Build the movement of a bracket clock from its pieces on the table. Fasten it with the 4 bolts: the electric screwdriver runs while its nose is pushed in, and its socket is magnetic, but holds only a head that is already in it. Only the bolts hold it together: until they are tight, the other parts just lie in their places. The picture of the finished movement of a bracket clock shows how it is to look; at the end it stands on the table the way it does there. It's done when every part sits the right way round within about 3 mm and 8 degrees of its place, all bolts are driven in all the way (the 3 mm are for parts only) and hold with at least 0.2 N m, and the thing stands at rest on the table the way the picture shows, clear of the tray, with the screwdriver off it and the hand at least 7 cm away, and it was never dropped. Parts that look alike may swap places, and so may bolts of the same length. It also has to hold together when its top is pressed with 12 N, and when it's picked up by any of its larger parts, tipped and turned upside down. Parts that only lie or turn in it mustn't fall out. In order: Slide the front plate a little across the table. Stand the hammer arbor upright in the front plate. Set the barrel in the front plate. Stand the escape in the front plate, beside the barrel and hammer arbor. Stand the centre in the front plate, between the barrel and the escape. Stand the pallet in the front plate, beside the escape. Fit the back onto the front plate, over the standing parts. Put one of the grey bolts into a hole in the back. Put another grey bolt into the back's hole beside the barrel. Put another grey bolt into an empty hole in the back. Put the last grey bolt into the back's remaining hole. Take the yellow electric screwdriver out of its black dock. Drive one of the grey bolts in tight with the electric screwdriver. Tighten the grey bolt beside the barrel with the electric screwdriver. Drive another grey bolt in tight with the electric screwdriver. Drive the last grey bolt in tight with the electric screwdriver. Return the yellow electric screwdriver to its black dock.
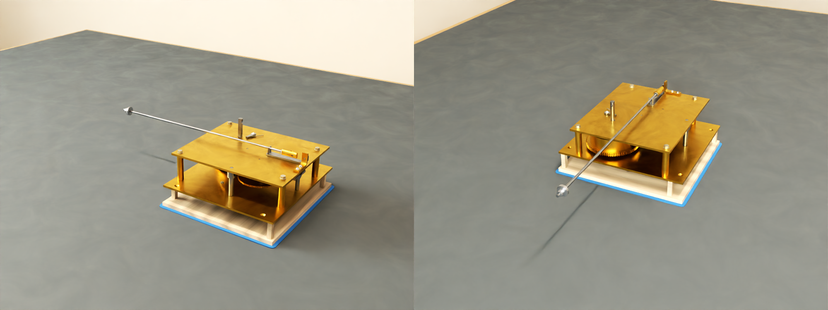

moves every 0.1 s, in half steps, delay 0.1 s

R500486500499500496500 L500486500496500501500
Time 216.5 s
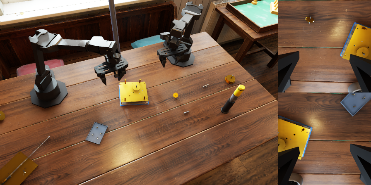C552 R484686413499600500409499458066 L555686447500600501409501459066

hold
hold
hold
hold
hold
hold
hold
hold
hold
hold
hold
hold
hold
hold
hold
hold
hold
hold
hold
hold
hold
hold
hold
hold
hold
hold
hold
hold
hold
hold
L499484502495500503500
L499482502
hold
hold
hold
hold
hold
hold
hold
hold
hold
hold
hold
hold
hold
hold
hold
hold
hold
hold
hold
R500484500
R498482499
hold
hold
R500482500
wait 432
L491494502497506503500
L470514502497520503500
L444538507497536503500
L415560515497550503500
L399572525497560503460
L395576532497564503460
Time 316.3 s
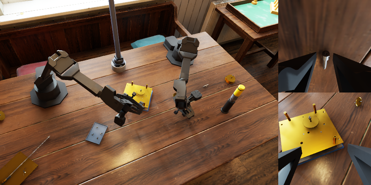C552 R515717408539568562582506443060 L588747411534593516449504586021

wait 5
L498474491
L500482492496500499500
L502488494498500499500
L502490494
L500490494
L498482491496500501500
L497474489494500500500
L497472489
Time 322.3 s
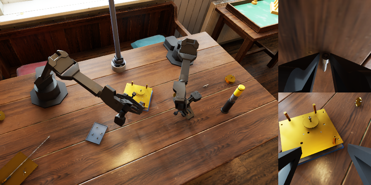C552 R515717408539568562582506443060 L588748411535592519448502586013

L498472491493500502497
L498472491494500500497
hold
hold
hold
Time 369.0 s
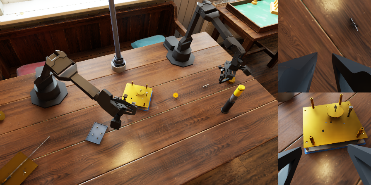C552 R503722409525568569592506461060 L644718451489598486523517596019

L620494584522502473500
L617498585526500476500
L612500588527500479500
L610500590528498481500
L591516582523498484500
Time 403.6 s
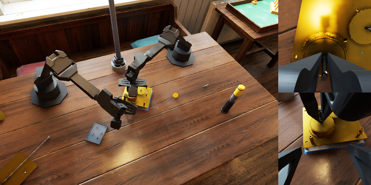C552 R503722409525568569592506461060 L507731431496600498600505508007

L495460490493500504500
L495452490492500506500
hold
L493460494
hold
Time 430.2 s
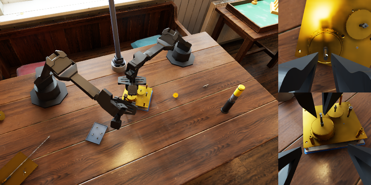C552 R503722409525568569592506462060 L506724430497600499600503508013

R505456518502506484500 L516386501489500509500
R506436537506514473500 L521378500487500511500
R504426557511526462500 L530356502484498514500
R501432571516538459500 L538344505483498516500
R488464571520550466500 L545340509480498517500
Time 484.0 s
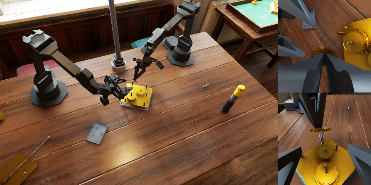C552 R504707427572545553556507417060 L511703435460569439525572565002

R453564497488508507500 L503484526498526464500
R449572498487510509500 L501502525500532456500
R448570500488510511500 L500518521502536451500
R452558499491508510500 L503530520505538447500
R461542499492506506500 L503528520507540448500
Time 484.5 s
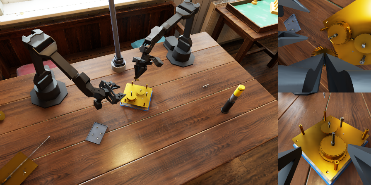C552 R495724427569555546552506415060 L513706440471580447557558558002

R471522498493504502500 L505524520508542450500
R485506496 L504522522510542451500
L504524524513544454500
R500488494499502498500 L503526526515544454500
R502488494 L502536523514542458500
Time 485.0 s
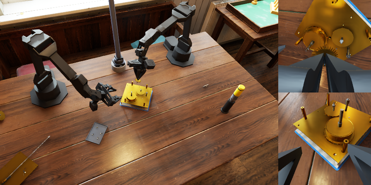C552 R490730427567559544551506414060 L515714445489591461589527538002

L503554520512534466500
L501562513509524477500
L498558506
L499544502502506494500
hold
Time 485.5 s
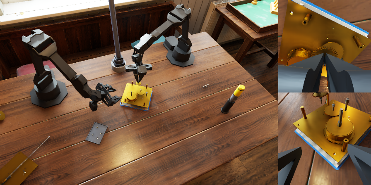C552 R490730427567560544550506414060 L516725448501595469597506522002

L496502499498502501500
L496488499
L496482499496500505500
hold
hold
hold
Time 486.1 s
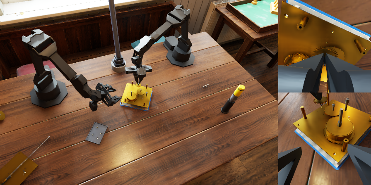C552 R490730427567560544550506414060 L516729449502595470598505521002

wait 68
L497486497497500503500
L499502496498500501500
L502512494
L504518495500500500500
L504516495
hold
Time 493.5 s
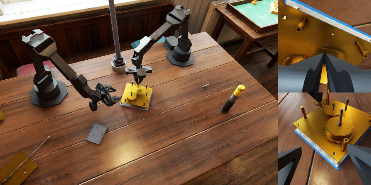C552 R490730427567560544550506414060 L516731449502595470598505520002

L499496496
L497484495497500503500
L495480495
L495478495
hold
hold
L493478494496500505500
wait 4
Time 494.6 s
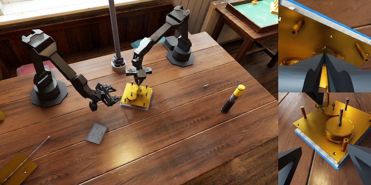C552 R489730427567560544550506414060 L517733449502596471598504521002

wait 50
L496482493
L496488493495502503500
L496492491496502501500
hold
L498490493498500501500
L497482495497500503500
L497480497
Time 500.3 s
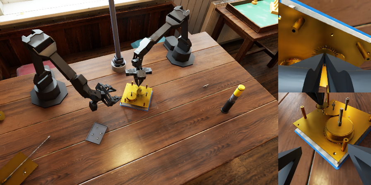C552 R489730427567560544550506414060 L517733448502595470598504520002

L497478497
hold
hold
hold
hold
L497482497
L499488498498500501500
L499492498
hold
hold
L497486497497500503500
L495482496
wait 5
L495484496
L494492498499500502500
L494498498
L494500498
L494498498499500502500
hold
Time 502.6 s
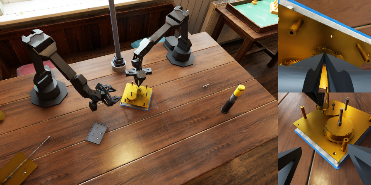C552 R489730427567560544550506414060 L517734448503595470598503520002

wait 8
L495492496498500501500
hold
hold
hold
L495490496
hold
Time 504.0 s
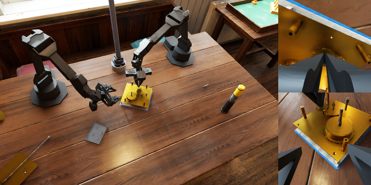C552 R489730427567560544550506414060 L517734448503596471598503521002

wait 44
L495488496498500501509
hold
hold
L495488496498500501509
hold
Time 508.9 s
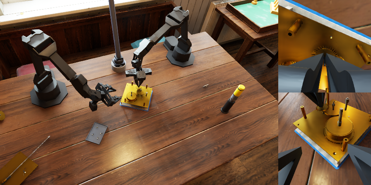C552 R489730427567560544550506414060 L517734448503596471598503521003

hold
hold
L493488496498500501509
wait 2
L493488496497500503514
L493486496497500503509
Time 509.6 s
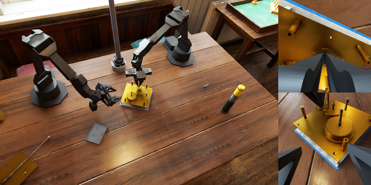C552 R489730427567560544550506414060 L517735448504596471598502521007

L493480496496500505500
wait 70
L495478496
R502496499502500494500 L494458498
R496506499507500491500 L493428502494500507505
R492514498509500490500 L492394506495494509500
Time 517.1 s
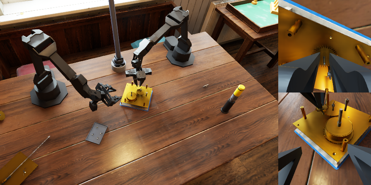C552 R490730427568559543550506414060 L517735448504596471598502521012

R490516493512502489500 L490366507494484515500
R492508491 L490386505497470518500
L496426501501454519500
R499492496 L497460497505444520500
R503486497501500496500 L498474493505438520500
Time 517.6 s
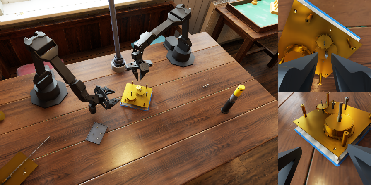C552 R488733426571554546551507414060 L517721450504596473592507538017

R503484497 L499482489505436520500
R503484497499500496500 L499490489507436519500
L498492491507436519500
L498492491507436519500
L498492491505436518500
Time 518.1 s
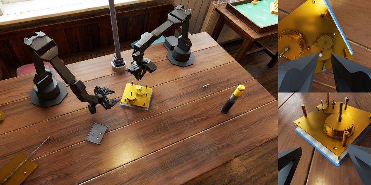C552 R488733426571553546551508414060 L517720450503598480564513575017

L496492491506438516500
L496492491506438516500
L497492489508438515500
L497492489508436515500
L499492487506436514500
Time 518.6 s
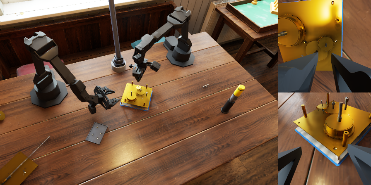C552 R488733426571553546551508414060 L517721449501599487523513596017

L499492487506436514500
L497490489507436512500
L497490489509436513500
L497492489509436513500
L497502489509438511500
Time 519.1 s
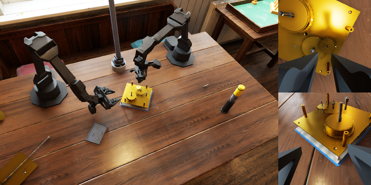C552 R488733426571553546551508414060 L518722448498600493477506597017

L498514491510440509500
L496524493507454506500
L495528495503472505500
L495522496
hold
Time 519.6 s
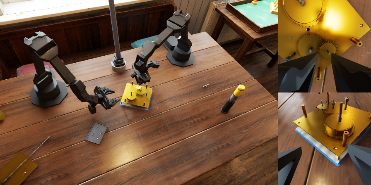C552 R488733426571553546551508414060 L517727447496600498446500584017

L497496497497500503500
L495484496
L495480496
L495478496
L495478496495500505500
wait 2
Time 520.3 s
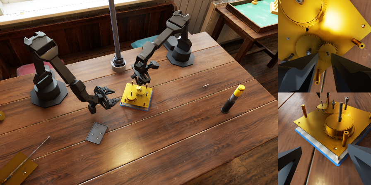C552 R488733426571553546551508414060 L517729447496600498446500584017

hold
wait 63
L496494499497500503500
L496512501499502502500
L498522501
L500526500
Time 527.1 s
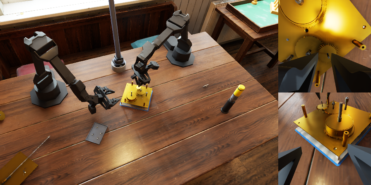C552 R488733426571553546551507414060 L517730447496600497446500584017

L500516500
hold
L497492497
L495482495497500503500
L495480495
hold
hold
hold
hold
hold
L493478494495500505500
L494478492
hold
L494478492
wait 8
L496478493
hold
L496478491
hold
hold
hold
L496478493
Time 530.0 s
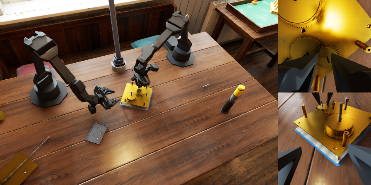C552 R488733426571553546551507414060 L517734447496600498446500584017

hold
hold
hold
hold
hold
L496478493495500503491
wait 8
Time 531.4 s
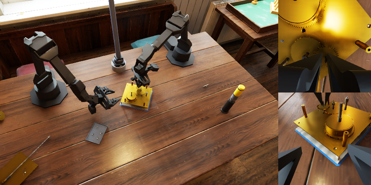C552 R488733426571553546551507414060 L518733447496600498446500584006

hold
hold
hold
hold
hold
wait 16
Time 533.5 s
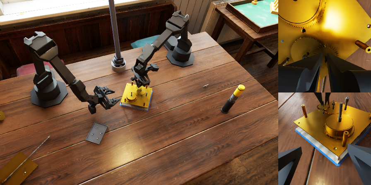C552 R488733426571553546551507414060 L517733447496600498446500584006

hold
hold
hold
hold
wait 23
L496478493495500503508
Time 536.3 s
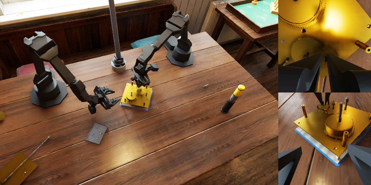C552 R488733426571553546551507414060 L517733447496600498446500584006

hold
hold
hold
L495478495
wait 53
L495480495496500505494
hold
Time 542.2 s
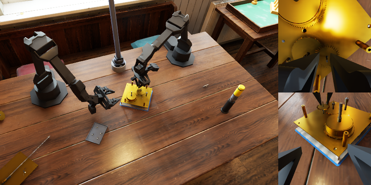C552 R487733426571553546551507414060 L518733447496600497447500585014

hold
hold
hold
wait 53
L498480493495500503508
hold
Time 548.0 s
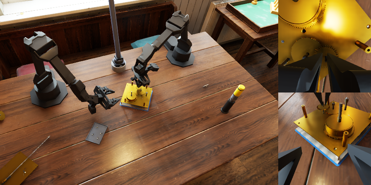C552 R487733426571553546551507414060 L517733447496600498447500585006

hold
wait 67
L495478495
R487492486496500501500 L495458495496498505500
R465496469489500509500 L495426495496498507500
R437504445484502518500 L501400490496506513500
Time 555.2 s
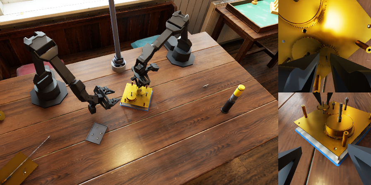C552 R487733426570554547551507414060 L518733447496600498447500585014

R416508422478504525460 L513380483500518521500
R403514410475506530460 L526400474504532528500
R398514406474506532460 L537438465512540530540
R395512408472506534467 L541468460515544535540
R395512410472506534500 L540480455514546539540
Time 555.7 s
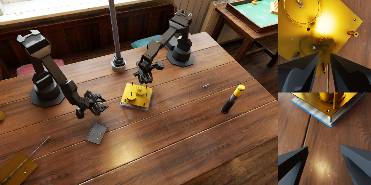C552 R471737413560571538547508412039 L521722445487599505461490592019

R390510412470504533500 L538492455511544543532
R386510418468502532500 L536494454508542546500
R381504420466498532500 L534494454502540551500
R377500421466498532500 L535494452498538551500
R376492425466496532500 L538494448491536554500
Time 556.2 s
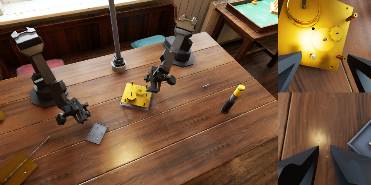C552 R449741397541588522543503410015 L529722437465591521499477597060

R375486429465498534500 L540494447488532555500
R375480435467498534500 L542498448485528554500
R376474438469500535500 L543504450485524554500
R375474442471500537500 L540508455484518548500
R372476445473502538500 L534508462487512540500
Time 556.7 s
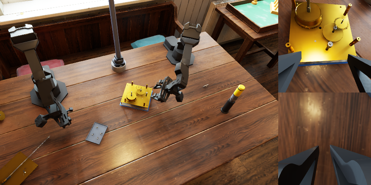C552 R427741384521598505545495411015 L537724429443577527527486595060

R368480458478506541500 L521502471490506526500
R365486472484510543500
R360494493489514545500 L499484489494502507500
R359498512493514546500 L493476494
R357500526495516546500 L493474496
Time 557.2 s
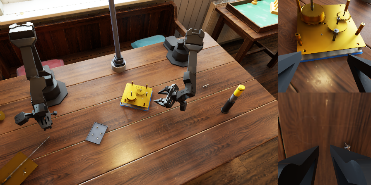C552 R399738375490599490542495409015 L543728423430566528535498594060

R355500535497516547500
R357496542498516549500
R362490548498516549500
R369482550496514551500
R373476551496514551500
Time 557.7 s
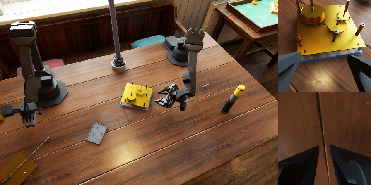C552 R371739383458590493530507405015 L543728423430566528536498593060

R382472548495510548500
R396472545496508545500
R414472538495504538500
R434476533495502532500
R456480523495500524500
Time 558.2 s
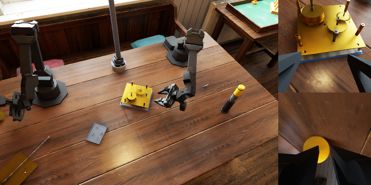C552 R349736392432573495519512403015 L543728423430566528536498593060

hold
R489490503
R497494497
R497496495499500502500
hold
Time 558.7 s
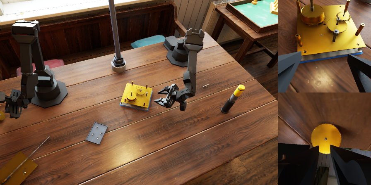C552 R344734395425566494518512402015 L543728423430566528536498593060

hold
hold
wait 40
R497496495
R485502494499496504500
R471510494498490506500
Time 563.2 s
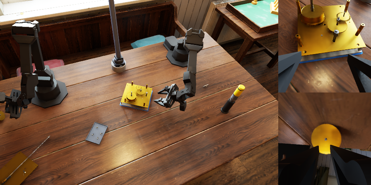C552 R344734395425566495518512402015 L543728423430566528536499593060

R468516495499490504500
R476514497499492502500
hold
hold
R498500499
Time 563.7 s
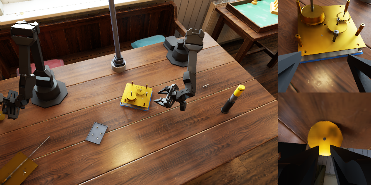C552 R340736394424565491522512403015 L543728423430566528536499593060

R498500499500498500500
hold
hold
hold
R498496499
R499494498498500501500
R499494496
hold
hold
hold
hold
hold
hold
hold
hold
hold
hold
L495478496495500503500
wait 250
R488504497490502499500
R476514497476502495500
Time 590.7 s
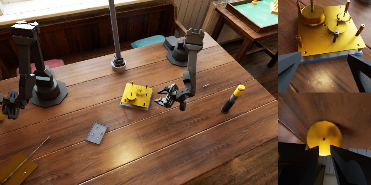C552 R340736394424565490522512403015 L543728423430566528536499593060

R470526502471504492500
R476530506472504488500
R486526504482500491500
R493516502490498493500
R497506497
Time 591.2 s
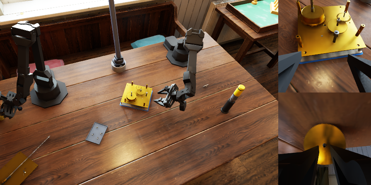C552 R336740394427566482518494402015 L543728423430566528536499593060

R499498496498498499500
R500496494
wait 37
R496498493
R496500493499500502500
hold
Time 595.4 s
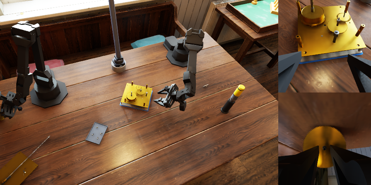C552 R335741394429567480519492402015 L543728423430566528536499593060

hold
R498494493
R500494494
hold
hold
hold
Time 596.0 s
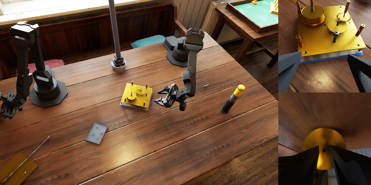C552 R335742394429567481519492402015 L543728423430566528536499593060

hold
hold
hold
R495496495
R493496494499502502500
hold
hold
R495494496
hold
R497494497
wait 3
